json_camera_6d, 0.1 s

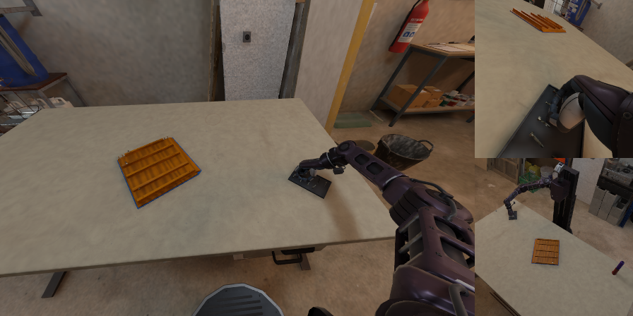R 264 93 671, -18 84 51, -82 -41 40, 0, tips 15 34 89, 16 45 91, 5 37 55, -8 35 49, -18 34 45. Base. Head -5 45. Camera 547, 0 -70 -71
{"arm": {"position": [0.264, 0.093, 0.671], "rotation": [-0.550, 0.341, -0.762, -0.816, -0.413, 0.404], "gripper": 0.000, "thumb": [0.015, 0.034, 0.089], "index": [0.016, 0.045, 0.091], "middle": [0.005, 0.037, 0.055], "ring": [-0.008, 0.035, 0.049], "little": [-0.018, 0.034, 0.045]}, "base": [0.000, 0.000, 0.000], "head": [-0.091, 0.794]}

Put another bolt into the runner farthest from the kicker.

{"arm": {"position": [0.264, 0.085, 0.664], "rotation": [-0.550, 0.341, -0.762, -0.816, -0.414, 0.404], "gripper": 0.000, "thumb": [0.015, 0.036, 0.088], "index": [0.016, 0.043, 0.090], "middle": [0.005, 0.037, 0.056], "ring": [-0.009, 0.035, 0.049], "little": [-0.018, 0.034, 0.044]}, "base": [0.000, 0.000, 0.000], "head": [-0.092, 0.794]}
